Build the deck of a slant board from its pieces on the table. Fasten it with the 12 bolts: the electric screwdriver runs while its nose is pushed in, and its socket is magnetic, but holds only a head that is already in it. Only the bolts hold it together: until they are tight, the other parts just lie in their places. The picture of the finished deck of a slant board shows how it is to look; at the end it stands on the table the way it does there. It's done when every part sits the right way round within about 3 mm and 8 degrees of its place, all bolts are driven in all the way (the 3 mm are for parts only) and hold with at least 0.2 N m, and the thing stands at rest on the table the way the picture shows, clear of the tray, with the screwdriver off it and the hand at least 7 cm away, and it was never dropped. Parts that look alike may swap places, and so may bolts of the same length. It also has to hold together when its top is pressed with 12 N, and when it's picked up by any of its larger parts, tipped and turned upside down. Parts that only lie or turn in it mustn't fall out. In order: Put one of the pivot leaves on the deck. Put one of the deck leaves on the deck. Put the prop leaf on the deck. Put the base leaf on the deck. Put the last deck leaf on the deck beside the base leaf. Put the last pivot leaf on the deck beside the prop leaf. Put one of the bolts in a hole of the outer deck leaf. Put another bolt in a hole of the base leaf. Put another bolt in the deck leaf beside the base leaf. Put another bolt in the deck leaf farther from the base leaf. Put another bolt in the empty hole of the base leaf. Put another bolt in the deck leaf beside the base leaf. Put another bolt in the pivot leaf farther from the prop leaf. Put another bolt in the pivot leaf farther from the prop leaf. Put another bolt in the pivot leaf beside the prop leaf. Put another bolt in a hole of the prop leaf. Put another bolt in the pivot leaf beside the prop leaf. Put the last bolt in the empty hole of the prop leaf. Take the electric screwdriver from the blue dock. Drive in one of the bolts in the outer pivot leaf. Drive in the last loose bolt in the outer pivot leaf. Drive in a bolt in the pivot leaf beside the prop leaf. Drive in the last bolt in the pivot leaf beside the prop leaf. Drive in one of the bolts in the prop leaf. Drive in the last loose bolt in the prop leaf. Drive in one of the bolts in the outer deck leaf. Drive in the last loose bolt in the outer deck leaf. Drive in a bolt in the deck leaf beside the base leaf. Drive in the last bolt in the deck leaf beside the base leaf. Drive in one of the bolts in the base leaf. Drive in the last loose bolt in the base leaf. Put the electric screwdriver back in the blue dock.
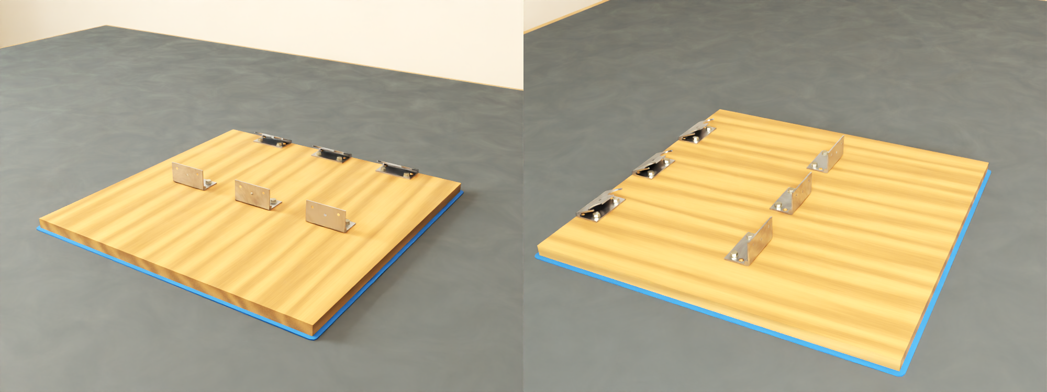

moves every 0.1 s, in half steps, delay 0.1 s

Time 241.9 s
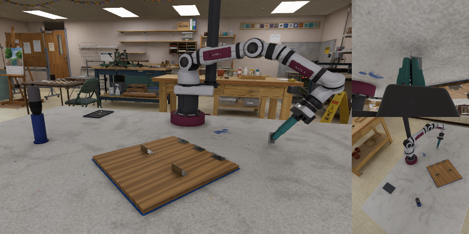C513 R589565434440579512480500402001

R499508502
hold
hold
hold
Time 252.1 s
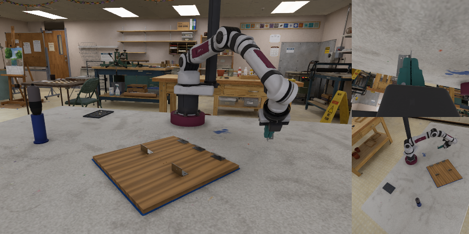C513 R579559428527570566404519520000

R442476462481502453500
R433476458474504450500
R429478457466504451500
R427480458460506455500
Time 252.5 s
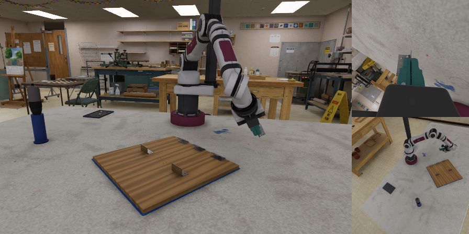C513 R565554419555566551419557515000

R424484459454506461500
R421488460449508467500
R421492462446508475500
R421496462442508484500
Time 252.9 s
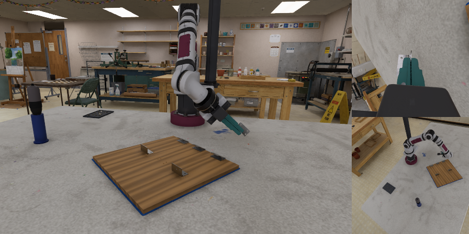C513 R548551410575563521437577493000

R418500463440508492500
R413502463437508499500
R409508464438506508500
R406512465441506516500
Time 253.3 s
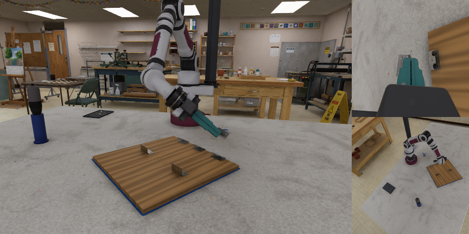C513 R529552402576563487437567462000

R401514467442504523500
R400518469445502531500
R403520472452500536500
R407522478460500537500
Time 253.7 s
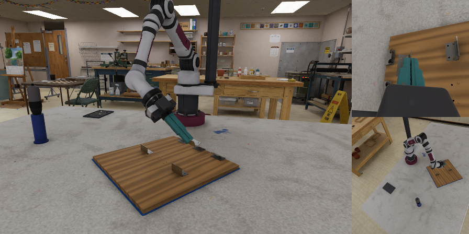C513 R507555395562567458426533442000

R422522484470498535500
R437520489479498530500
R454518491486500522500
R470518494491500516500
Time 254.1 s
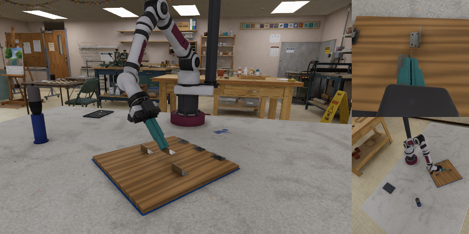C513 R492560393548570447422505437000

R486516496494500508500
R494514498
R500512500499500502500
R500510500
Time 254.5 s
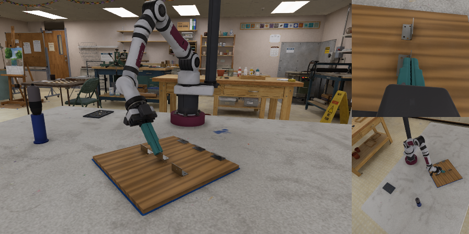C513 R490563392545570445422500437000

hold
hold
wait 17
R500502500
R500504500
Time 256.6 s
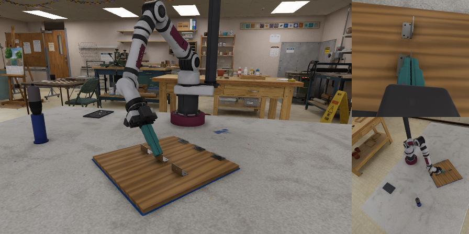C513 R490564392545570445422500437000

R500504500
R500504500
R500504500
R500504500
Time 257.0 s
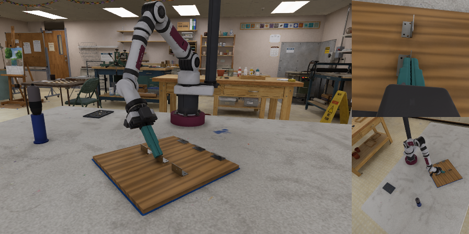C513 R490565392545570445422500437000

R500504500
R500504500
R500504500501498498500
hold
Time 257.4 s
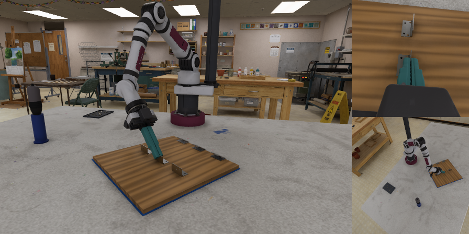C513 R490565392546570445423501437000

R502502501500500500500
hold
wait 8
R500502500500500500514
R500502500500500500512
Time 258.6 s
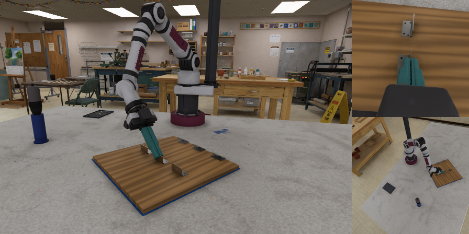C513 R490565392545570445422501437000

hold
hold
R500500500
hold
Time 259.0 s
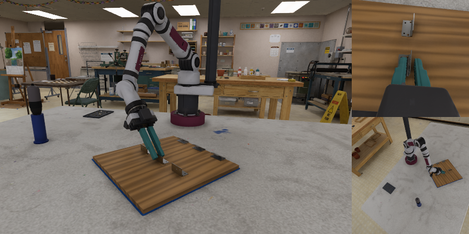C513 R490565392545570445422501437012

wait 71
R500498500
R498490504
R495482507
R492476508
R486472512503504497500
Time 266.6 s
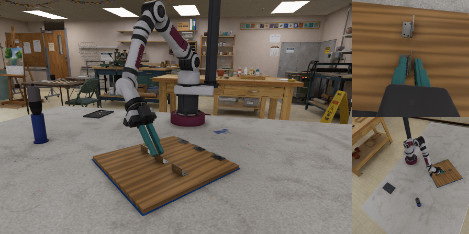C513 R489562393545570445422501437012

R476474516508512492500
R465480520511520489503
R456484527517528485500
R446486536521534481500
